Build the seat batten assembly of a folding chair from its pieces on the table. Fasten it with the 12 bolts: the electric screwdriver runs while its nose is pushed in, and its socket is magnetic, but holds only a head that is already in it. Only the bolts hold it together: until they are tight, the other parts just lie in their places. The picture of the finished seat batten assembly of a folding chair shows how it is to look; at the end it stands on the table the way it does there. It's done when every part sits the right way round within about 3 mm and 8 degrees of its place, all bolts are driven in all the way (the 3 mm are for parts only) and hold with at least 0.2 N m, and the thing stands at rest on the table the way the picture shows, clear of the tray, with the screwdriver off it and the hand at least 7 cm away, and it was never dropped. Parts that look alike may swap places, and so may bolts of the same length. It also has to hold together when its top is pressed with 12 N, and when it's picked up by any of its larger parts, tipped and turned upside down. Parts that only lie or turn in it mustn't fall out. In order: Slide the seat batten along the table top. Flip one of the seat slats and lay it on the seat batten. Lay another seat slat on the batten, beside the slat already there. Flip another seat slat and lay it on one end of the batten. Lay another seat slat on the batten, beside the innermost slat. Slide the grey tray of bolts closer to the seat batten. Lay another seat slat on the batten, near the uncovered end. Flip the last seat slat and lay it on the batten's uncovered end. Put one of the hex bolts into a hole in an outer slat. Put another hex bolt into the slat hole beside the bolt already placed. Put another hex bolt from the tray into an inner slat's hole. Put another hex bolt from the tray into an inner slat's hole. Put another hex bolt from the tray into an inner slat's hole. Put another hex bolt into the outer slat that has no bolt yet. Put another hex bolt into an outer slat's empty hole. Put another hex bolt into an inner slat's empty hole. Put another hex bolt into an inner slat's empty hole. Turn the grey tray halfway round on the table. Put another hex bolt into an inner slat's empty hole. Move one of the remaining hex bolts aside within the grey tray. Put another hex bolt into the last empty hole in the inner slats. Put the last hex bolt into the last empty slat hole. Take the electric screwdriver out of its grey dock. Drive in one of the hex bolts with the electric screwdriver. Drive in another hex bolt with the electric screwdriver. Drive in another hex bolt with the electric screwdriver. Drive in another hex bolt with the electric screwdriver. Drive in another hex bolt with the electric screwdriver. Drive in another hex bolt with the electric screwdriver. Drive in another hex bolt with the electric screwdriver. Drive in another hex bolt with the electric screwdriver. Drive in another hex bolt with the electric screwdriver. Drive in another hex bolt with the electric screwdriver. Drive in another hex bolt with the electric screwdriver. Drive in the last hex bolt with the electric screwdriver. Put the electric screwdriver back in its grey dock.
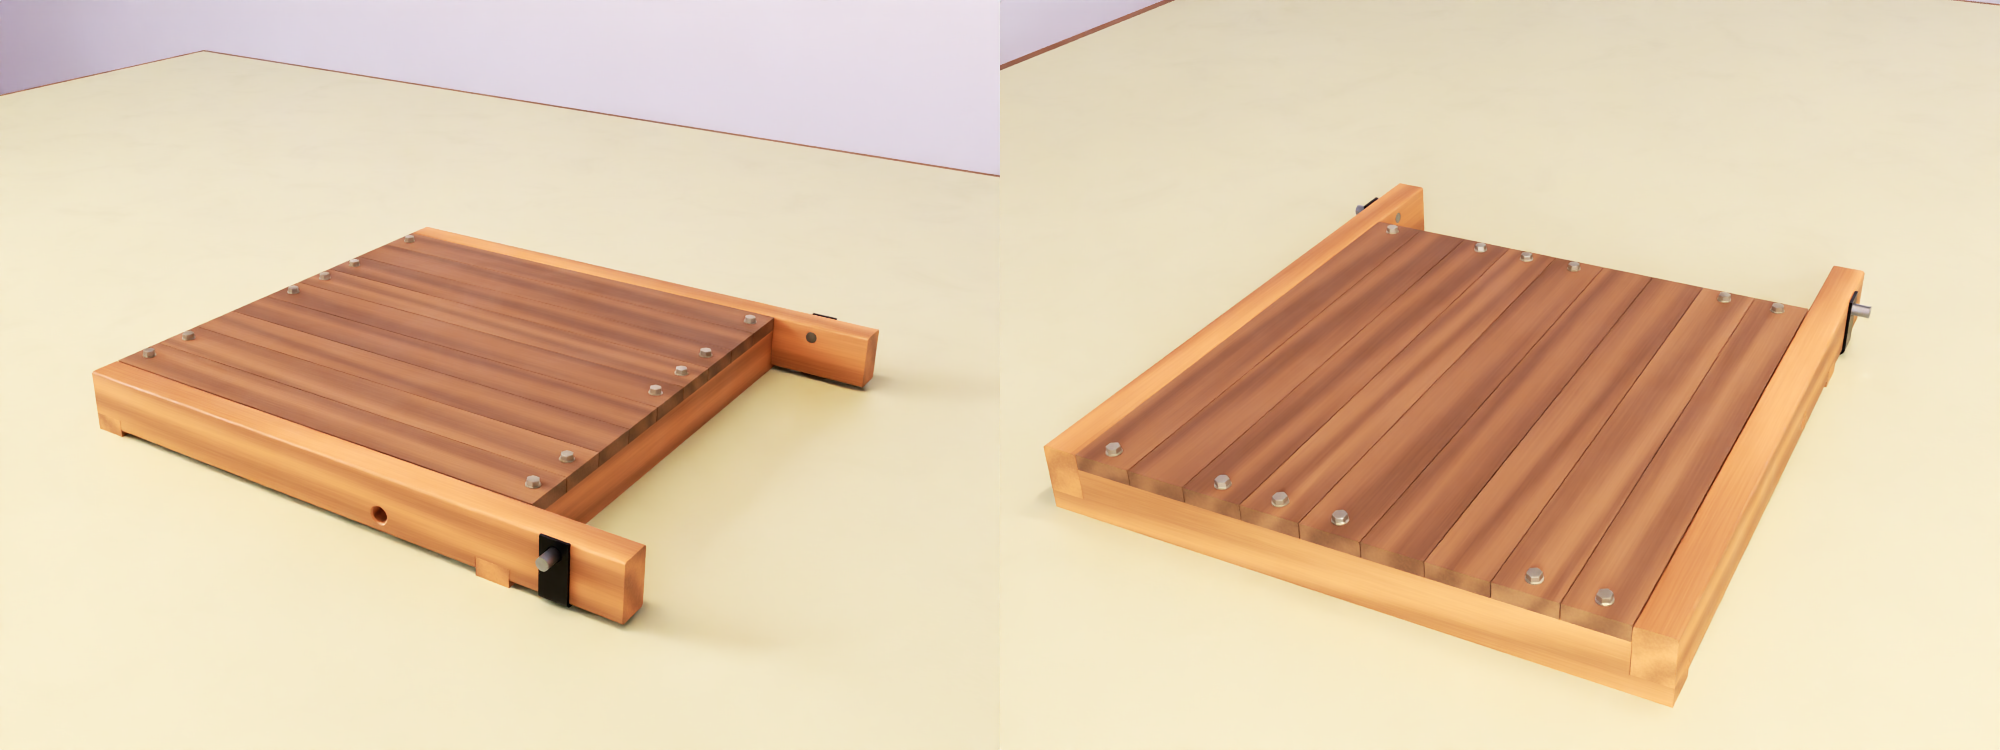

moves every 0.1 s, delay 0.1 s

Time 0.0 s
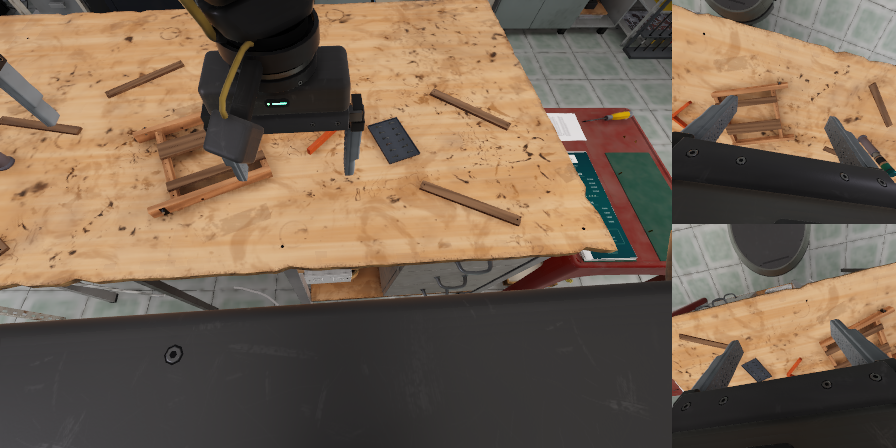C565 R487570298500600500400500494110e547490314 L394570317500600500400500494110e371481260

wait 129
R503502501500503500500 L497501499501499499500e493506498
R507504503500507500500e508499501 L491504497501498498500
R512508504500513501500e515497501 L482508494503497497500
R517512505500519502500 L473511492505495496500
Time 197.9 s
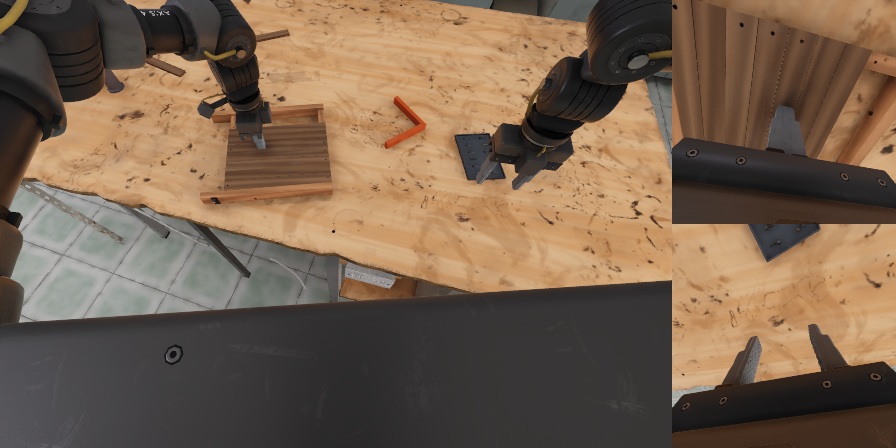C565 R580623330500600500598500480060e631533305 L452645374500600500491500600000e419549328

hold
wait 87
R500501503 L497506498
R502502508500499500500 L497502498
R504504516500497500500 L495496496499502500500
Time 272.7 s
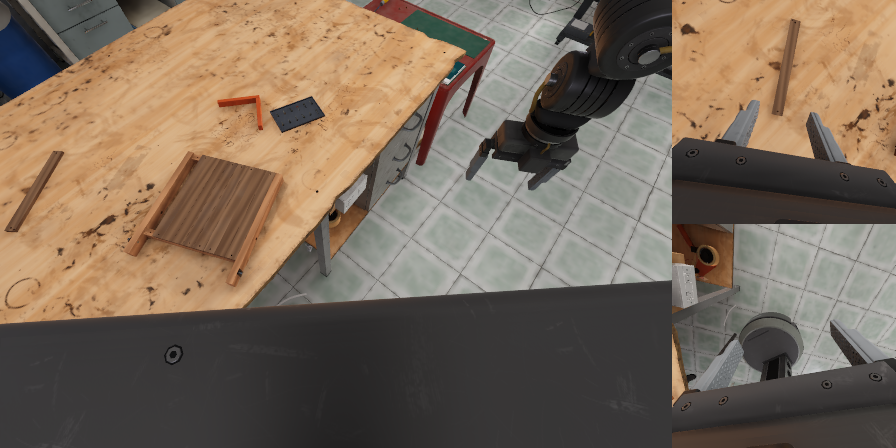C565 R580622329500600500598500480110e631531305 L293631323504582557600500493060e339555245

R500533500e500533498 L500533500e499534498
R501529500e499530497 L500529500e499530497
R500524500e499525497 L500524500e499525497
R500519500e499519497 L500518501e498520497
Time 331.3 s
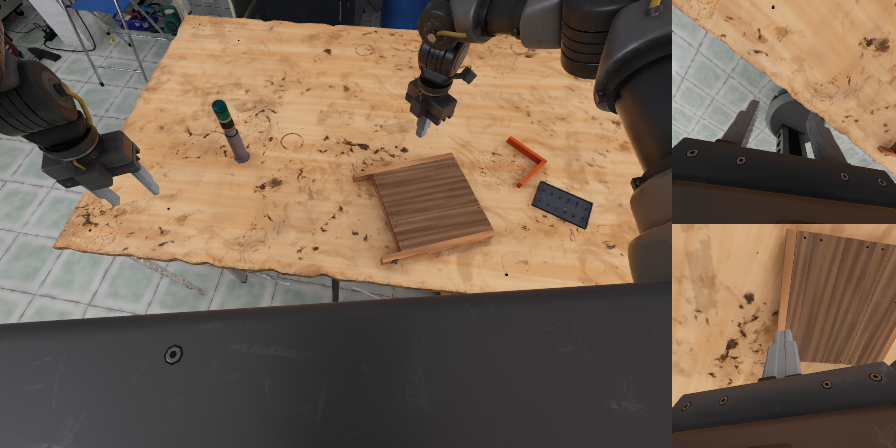C565 R559646380505600502559498419000e585547333 L406617319500600500595500532060e356535288

R542514481508485501500
R544514480508485501500
R546514480508485501500
R547513482508486501500
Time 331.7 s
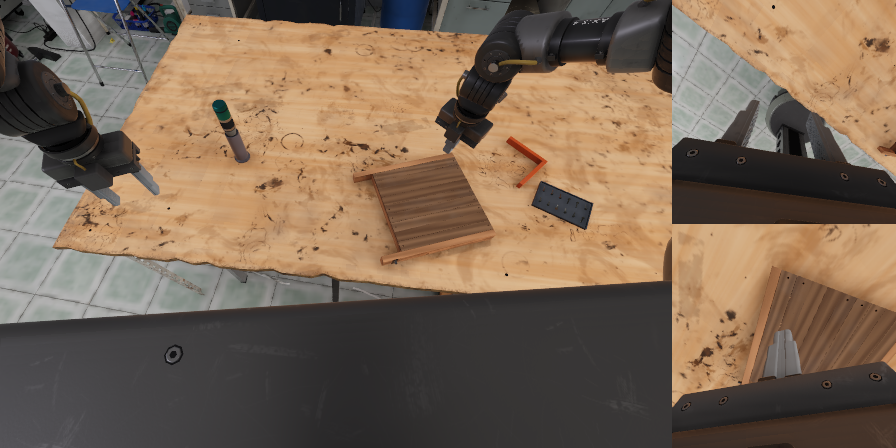C565 R575651372503599513573507432000e604548326 L406617319500600500595500532060e357535288

R548513482509488499500e552512465
R550513482510491497500 Le500497501
R549513481510495494500e540512464
R549512482511499491500
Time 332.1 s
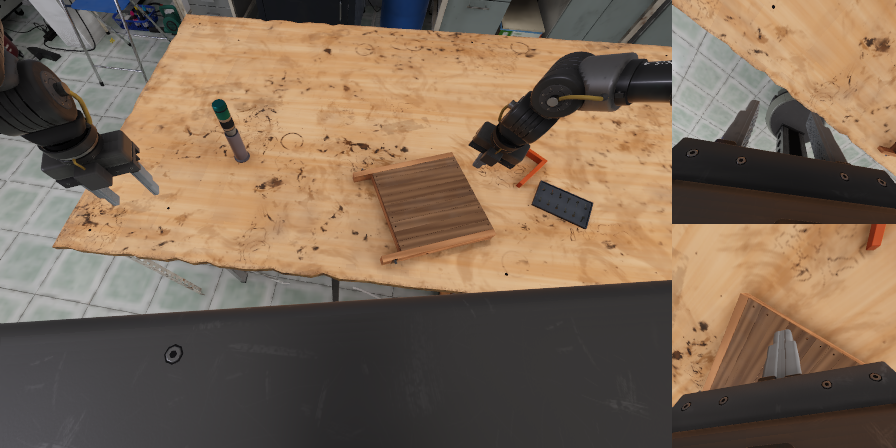C565 R597659364503596528583513446000e628554309 L406619320500600500595500532060e356536289

R551514480511502489500e531517465
R551511481512504488500
R551512482512505488500
R551514483512505488514e520517467
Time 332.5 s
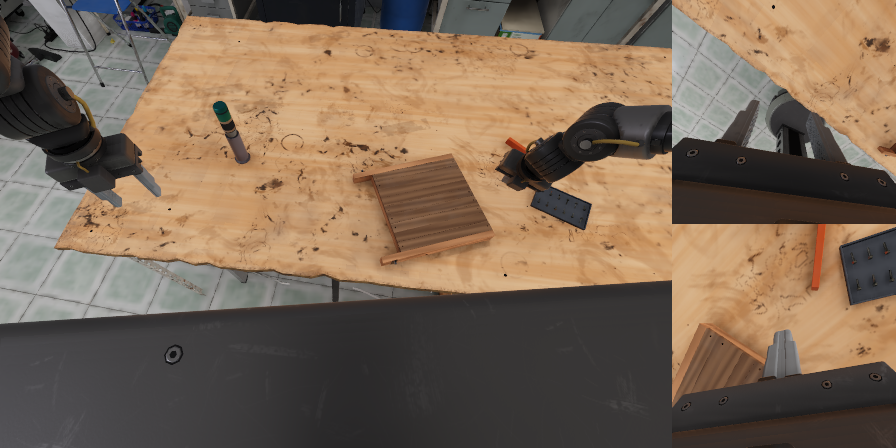C565 R619663356521588543583508444000e640559295 L406618319500600500595500532060e356536288

R551515484512505487507
R551513484512505487515
R549511484512504488500e512515472
R547510484512504488522e510518473
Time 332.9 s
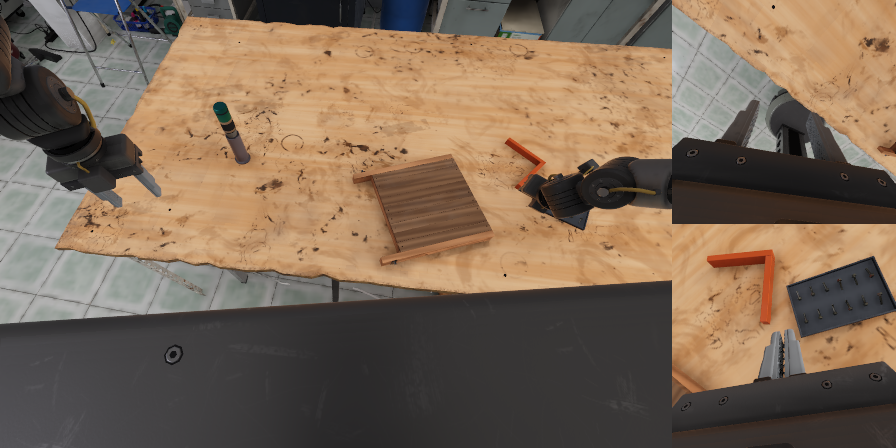C565 R640670349539575554580502440008e646566283 L406619319500600500595500532060e356536288

R539511486510504490500
R530513489508503493506
R519512493505501495500
R510509496503500497500
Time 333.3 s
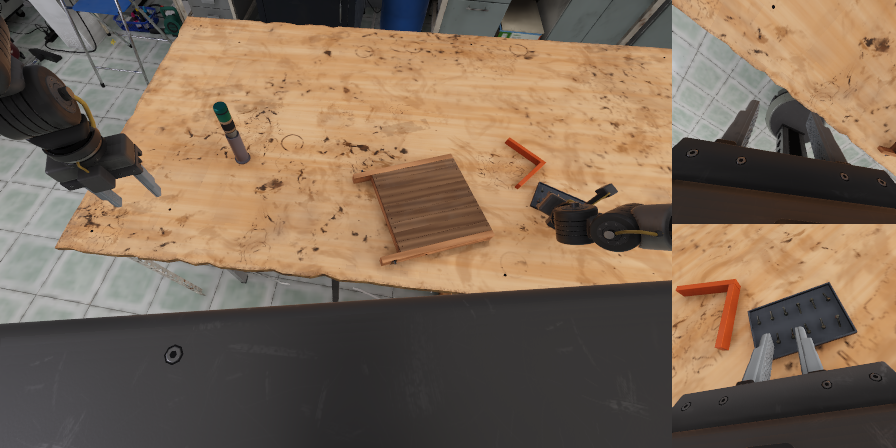C565 R653674344549563560577500436028e646572279 L406619319500600500595500532060e356536289

R503505499
hold
hold
hold
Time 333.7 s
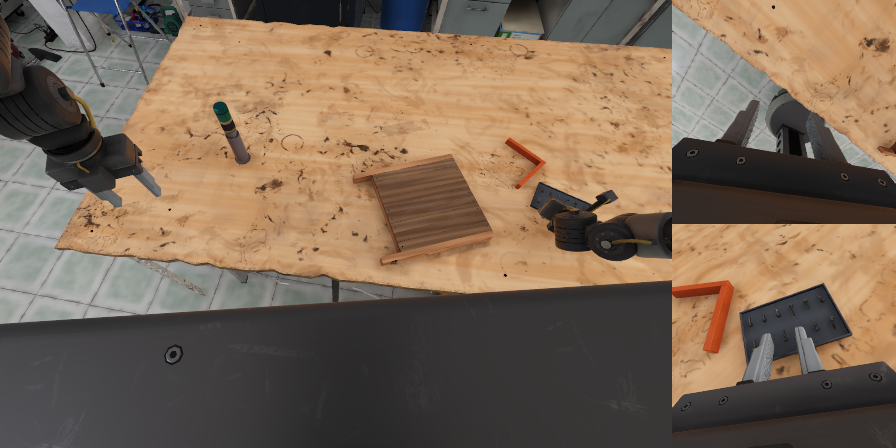C565 R654675344550562561577500436028e646573279 L406619319500600500595500532060e356536289

R500500500
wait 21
R500500500500500500483e500503497
R501502501
R503503502500499500500
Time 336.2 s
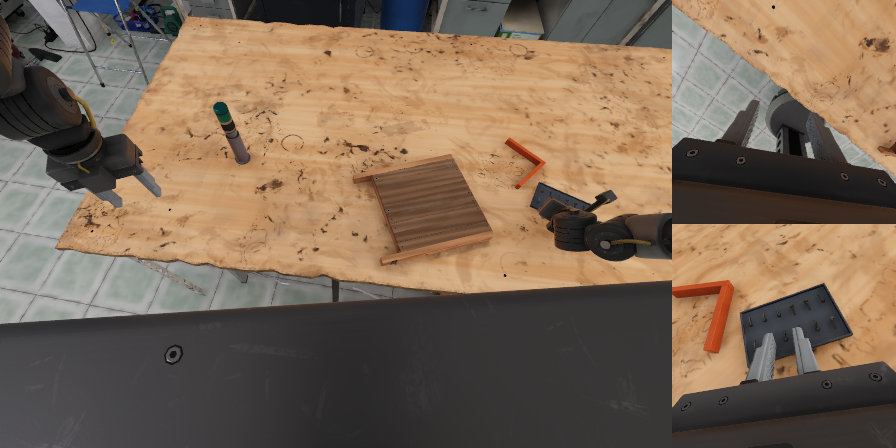C565 R654676344550562561577500436011e646574278 L406619319500600500595500532060e357536289

R503503504500498500500e501505497
R503503504500498500500
R503503503500498500500
R502503503500498500500
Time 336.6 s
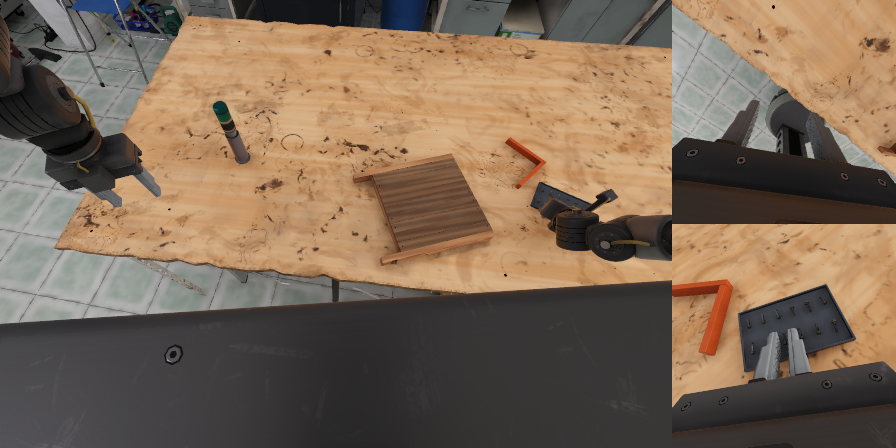C565 R655677346548562562579500438011e646575278 L406618319500600500595500532060e356536288

R501504503500498500500
R500504502
R500504501
R500504500
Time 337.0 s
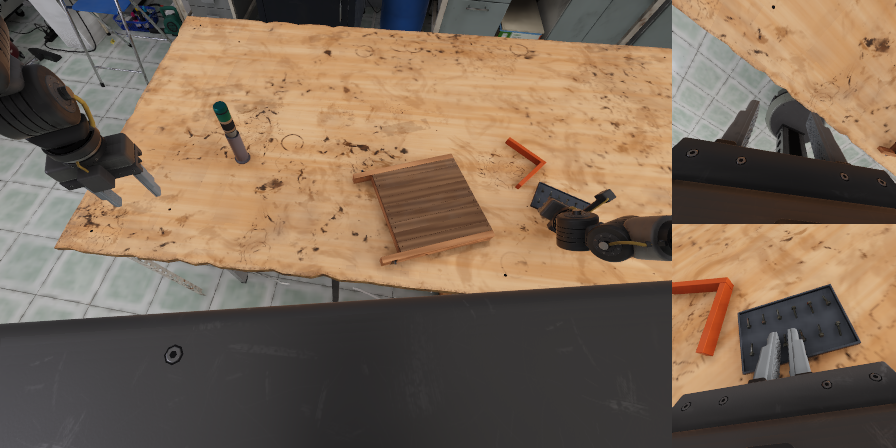C565 R656679347547562563580500440011e645576279 L406618319500600500595500532060e357536288

R500504500
R500504500
R500505500
R500505500
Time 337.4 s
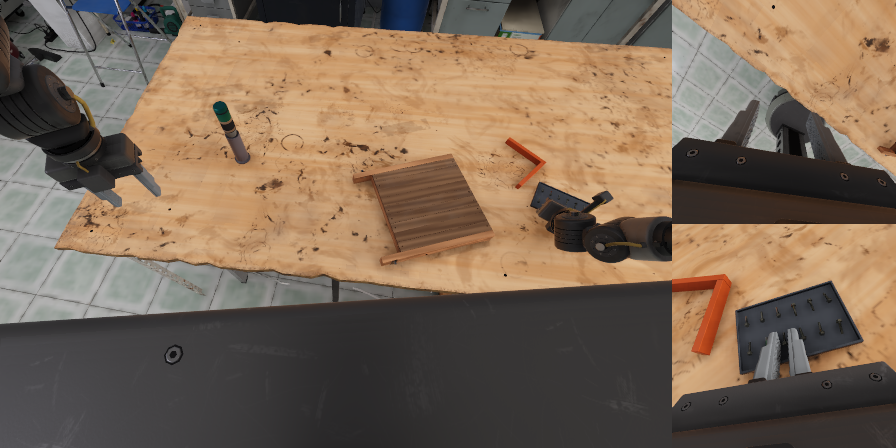C565 R656680347547562563580500440011e645577279 L406618319500600500595500532060e357536289

R500500500
hold
hold
hold
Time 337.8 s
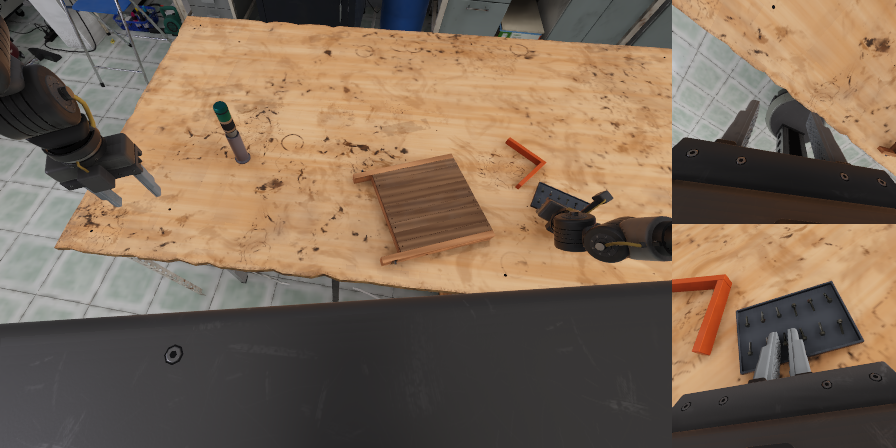C565 R656680347547562563580500440011e644577279 L406618319500600500595500532060e356536288

hold
hold
R500500500500500500489
hold
hold
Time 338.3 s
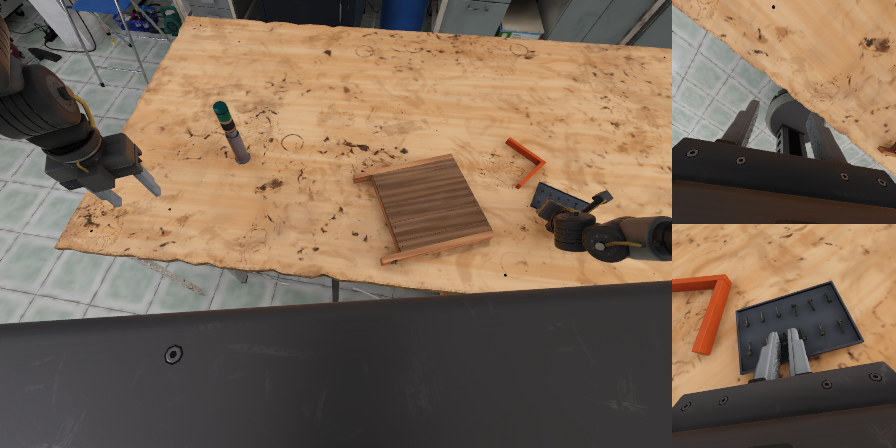C565 R656680347547562563580500440011e645577279 L406618319500600500595500532060e357536288

hold
hold
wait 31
R499498500
R499494499
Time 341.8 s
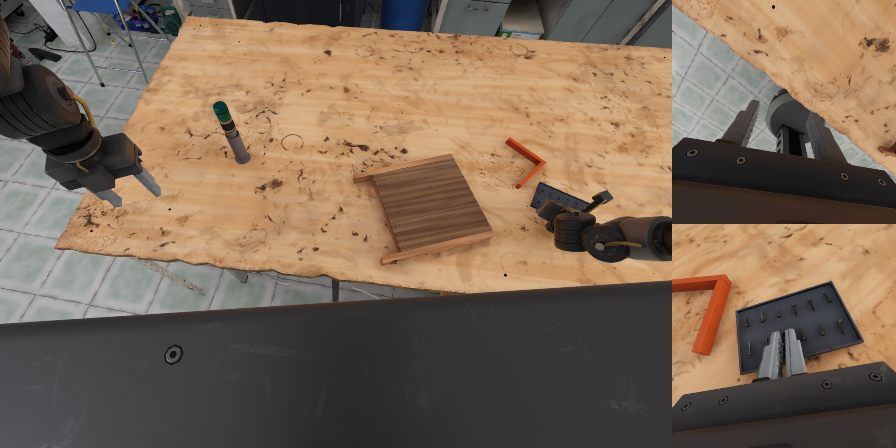C565 R656680347547562563580500440006e645577279 L406618319500600500595500532060e357536288

R494488501499500502500
R487483504499500504500
R476479506498500507500
R467478506496499509500
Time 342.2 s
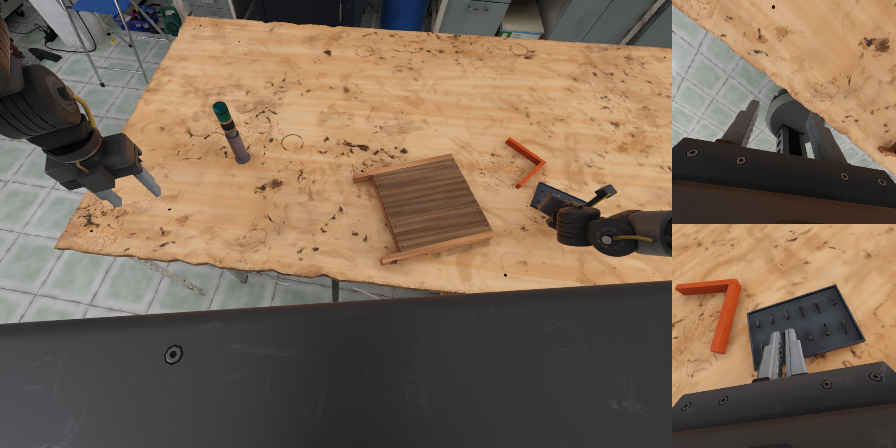C565 R651673348544565562580504440006e647572277 L406618319500600500595500532060e356536289

R458476507495499512500
R453476507495500514500
R450478508494500514500
R448481509494500514500e495490516
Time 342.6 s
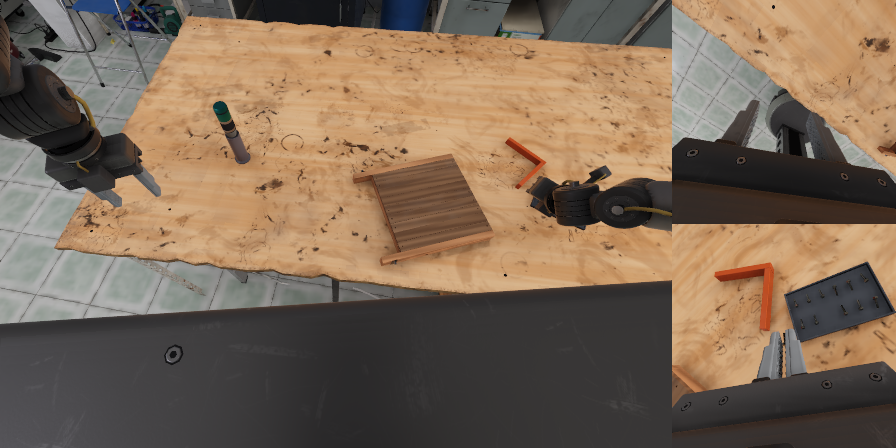C565 R632664351530576557579514440006e649566277 L406618319500600500595500532060e357536289

R446482509494500515500
R444483508494500515500
R442485508493499515500
R442488509493500515500e485497529
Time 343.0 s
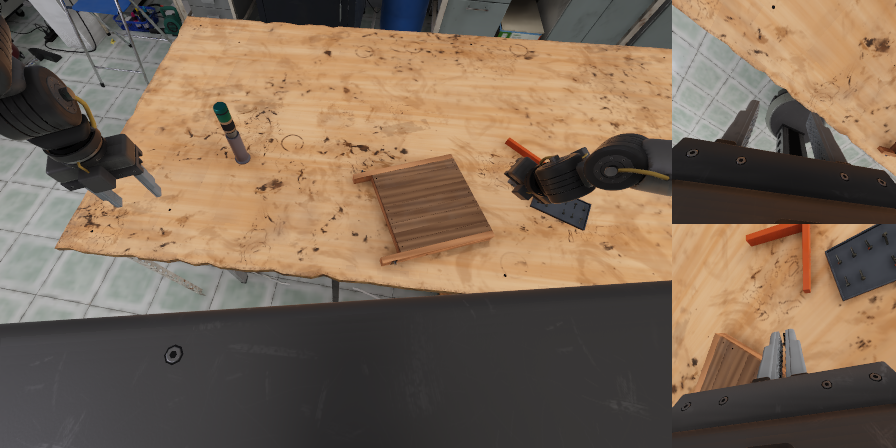C565 R609657355513585551575525439006e645564286 L406619319500600500595500532060e357536289

R443491509493501514500
R445493509492502512500
R445495508491504510500
R446497507490506507500e463499543
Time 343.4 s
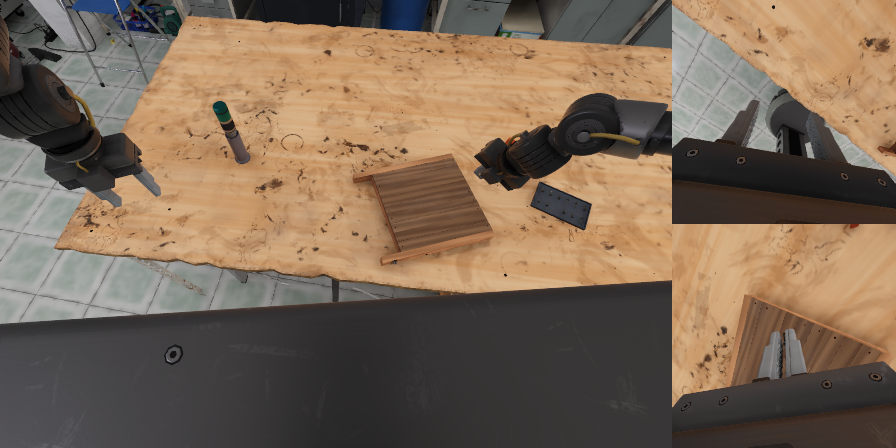C565 R586653358498591541568531433006e636564299 L406618319500600500595500532060e356536288

R444500507489508504500
R445503508488508502500
R446507507488508501500
R448508507488509501500
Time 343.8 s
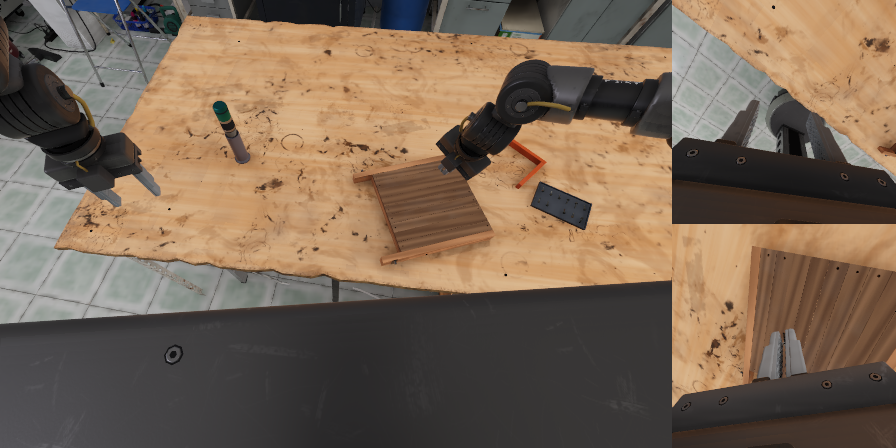C565 R563654361498597526558522422006e616565318 L406618319500600500595500532060e357536288

R449509508489509502500
R447511509489509502500
R448514509489508502500
R450516509490508501500
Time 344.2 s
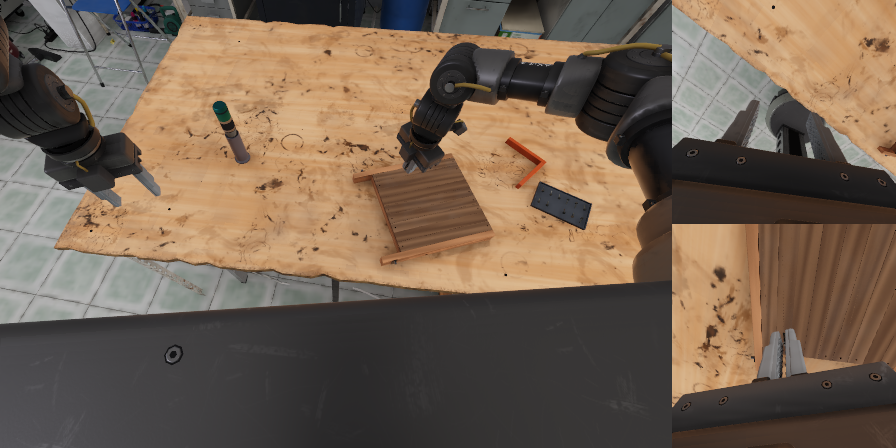C565 R541659365498600509547509412006e591569329 L406618319500600500595501532060e356536289

R459517508491507501500
R468516506493505501500
R480514503496503501500
R489511501
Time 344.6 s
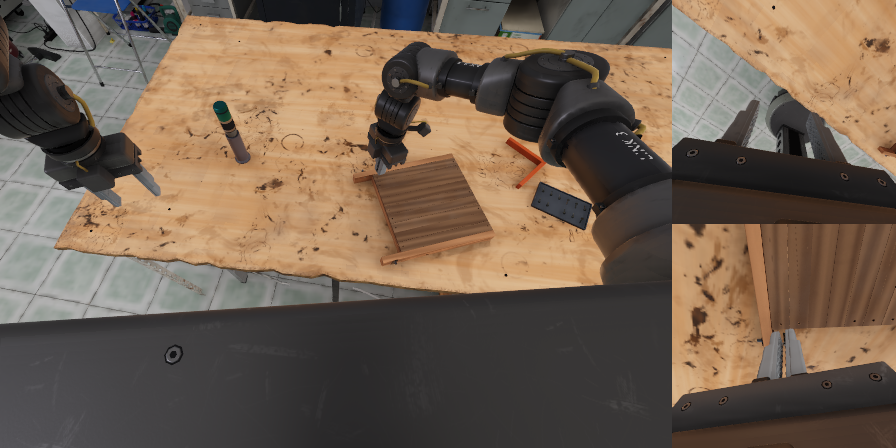C565 R527666368497600499540500408006e572574332 L406618319500600500595500532060e357536288

R496506501
hold
hold
hold
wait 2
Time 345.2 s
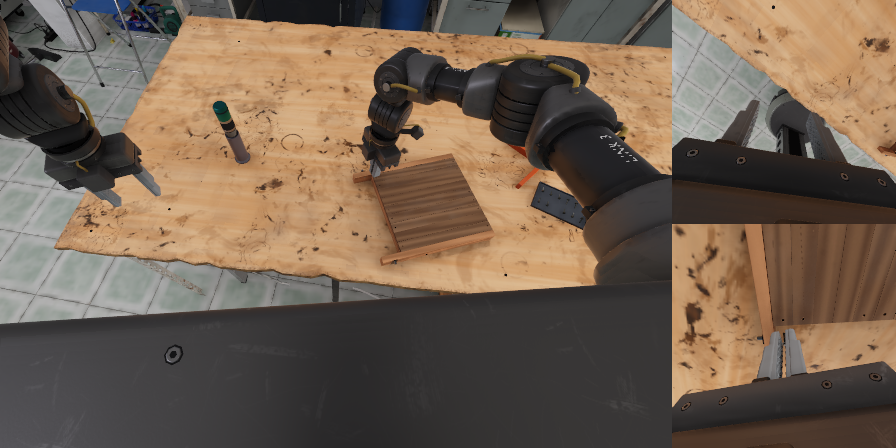C565 R526667368496600499540500408006e570575332 L406618319500600500595500532060e357536288

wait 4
R501502500
R503504500499501500500
R504505501
R504504501
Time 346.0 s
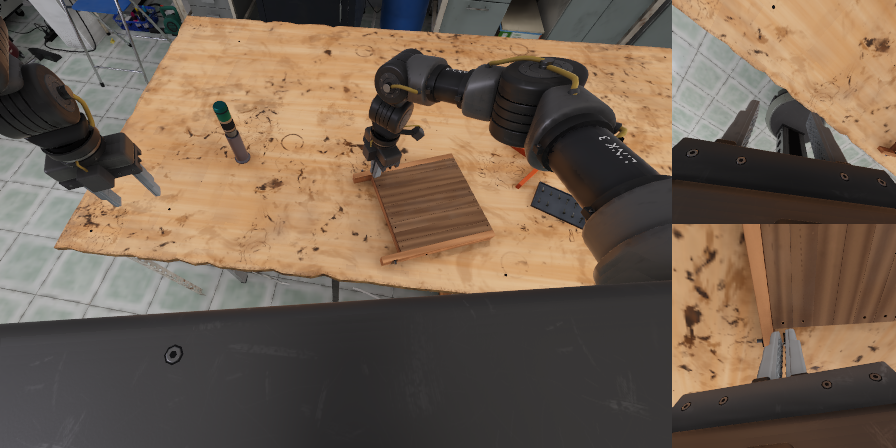C565 R527669368496600498539500408006e570575331 L406618319500600500595500532060e357536288

R504503501
R504503502
R504504502
R504504502
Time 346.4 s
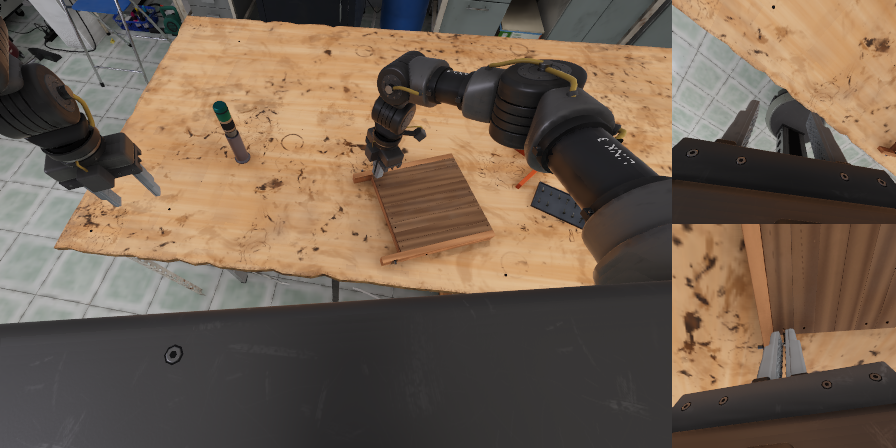C565 R529670369496600498539499408006e570576331 L406618319500600500595500532060e357536288

R503504501
R503504501
R502504500
R500500500
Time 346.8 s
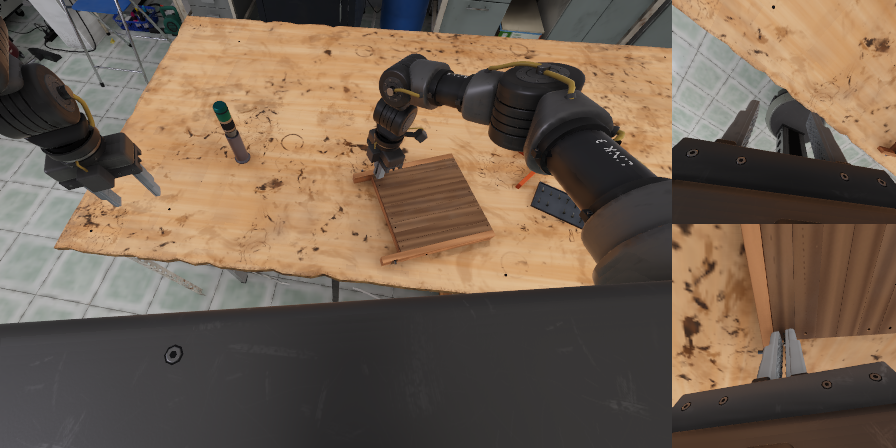C565 R530671369496600498539500408006e570577331 L406618319500600500595500532060e357536289

R501500500
hold
hold
hold
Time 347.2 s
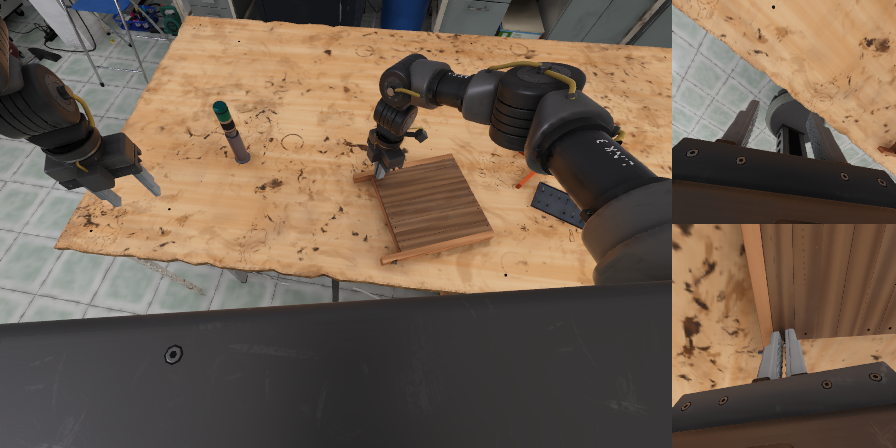C565 R530671369496600498539500408006e570577331 L406618319500600500595500532060e357536288

hold
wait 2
R500501500
R499502500
R499502499
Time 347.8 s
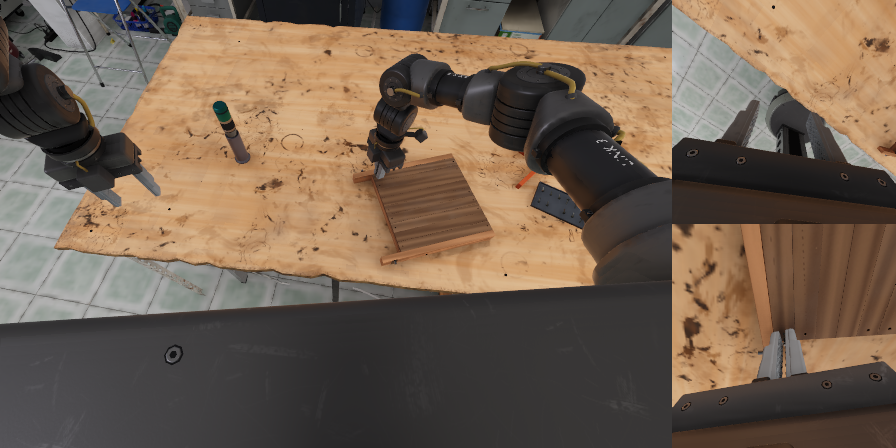C565 R530671369497600498539499408006e570577331 L406618319500600500595500532060e357536289

R498503499
R498503499
R497503498
hold
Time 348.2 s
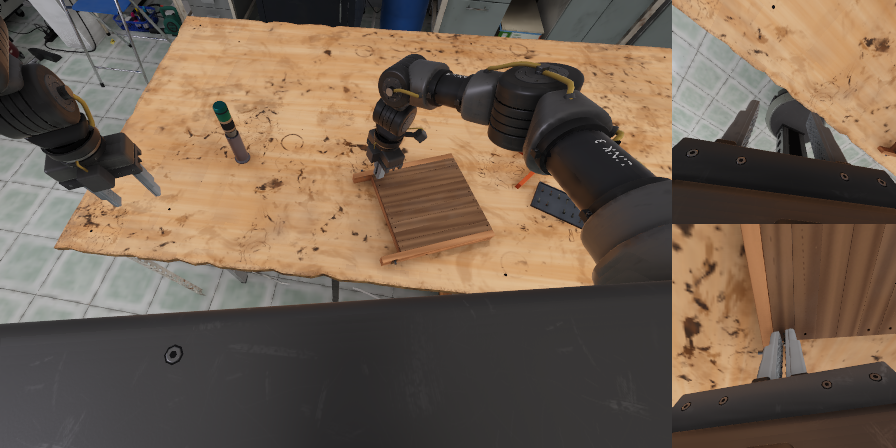C565 R529671369497600498539500408006e570577331 L406618319500600500595500532060e356536289

R497503498500500502500
R499504498498500505500
R500502499496500509500
R500502499494500513500
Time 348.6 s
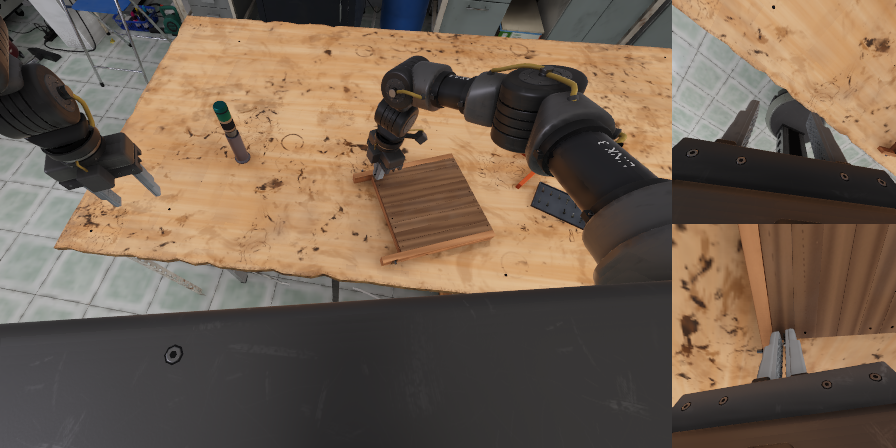C565 R529672369490599496539500408006e573578330 L406618319500600500595500532060e357536288

R501503499493499516500
R501504499492499518500
R501503499493500516500
R500502499496500509500
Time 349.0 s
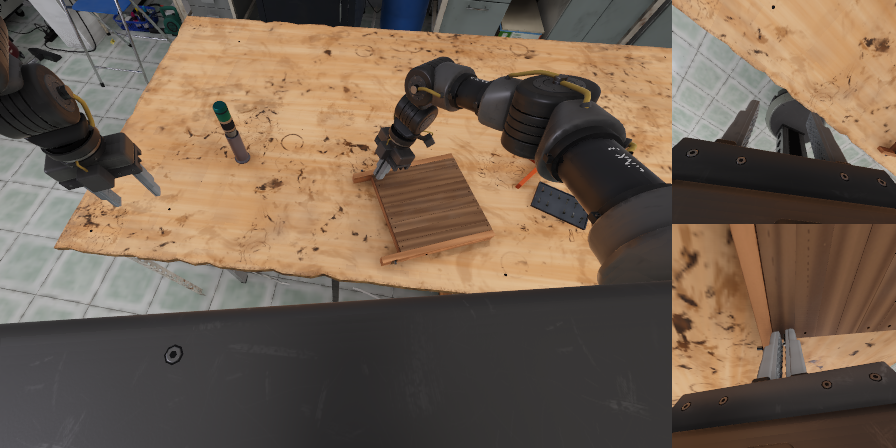C565 R529673369469594487539500408006e577580329 L406618319500600500595500532060e356536288

hold
hold
hold
hold
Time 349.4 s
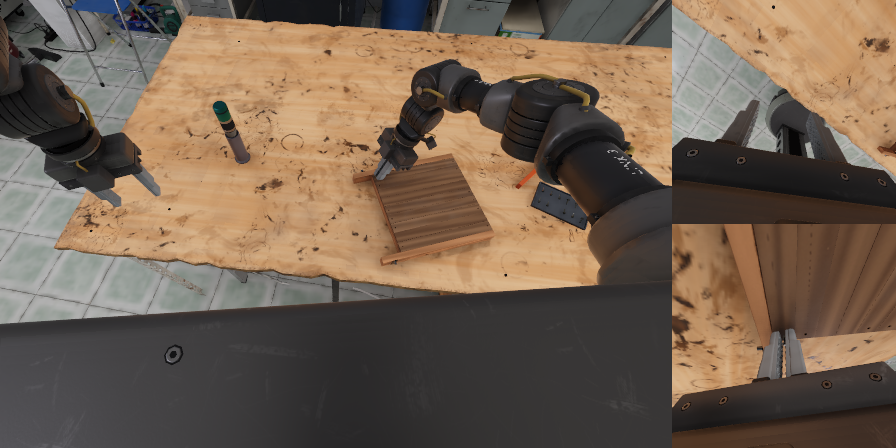C565 R530673369465593486539500408006e577581329 L406618319500600500595500532060e356536288

hold
R500500499
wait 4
R500500499499500500514
R500500499499500500507
hold
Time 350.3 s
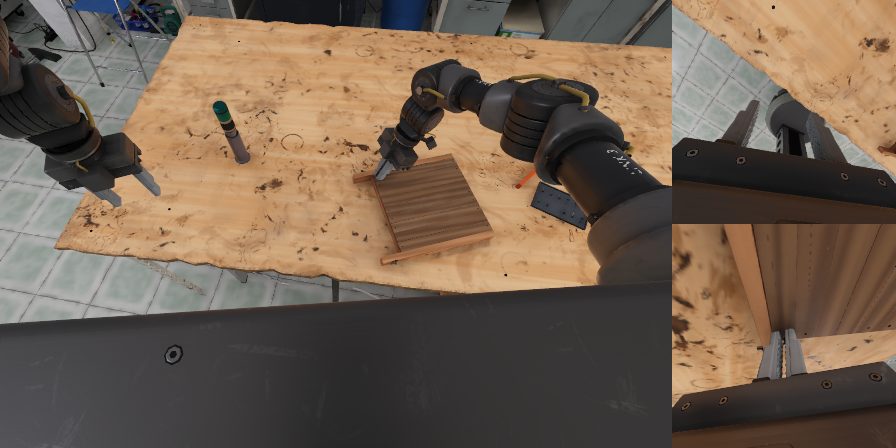C565 R529673369465592485539500408019e576581329 L406618319500600500595500532060e357536288

R500500500
hold
hold
hold
hold
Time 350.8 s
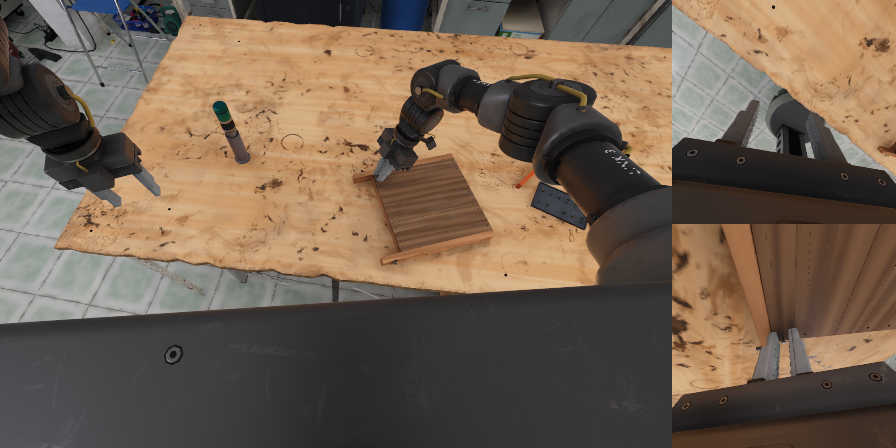C565 R529673369465592485539500408013e576581329 L406618319500600500595500532060e357536288

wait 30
R500499500
R500495501501500500500
R504491501502500499500
R511487499504498498500
R521485497506496497500
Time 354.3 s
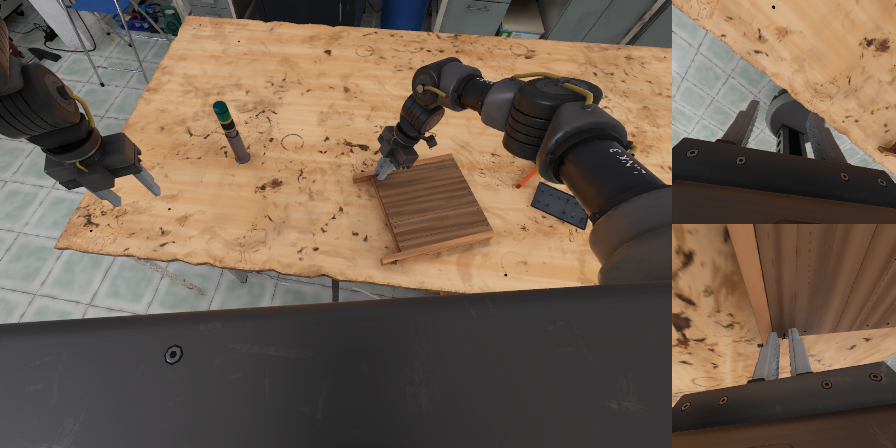C565 R531671369466593487540501408013e582579328 L406618319500600500595500532060e357536288

R532485496510495495500
R542486495514494494500
R548490492516492493500
R551494490517491492500
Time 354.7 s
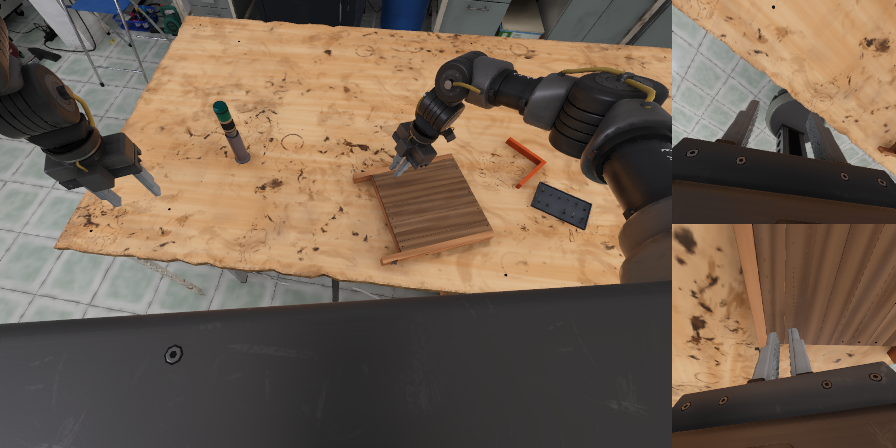C565 R545665367474597500547513413013e603575323 L406618319500600500595500532060e357536288

R552497489518491491500
R553498489518491491500e549491470
R553498491518491491500
R554498492518492491500
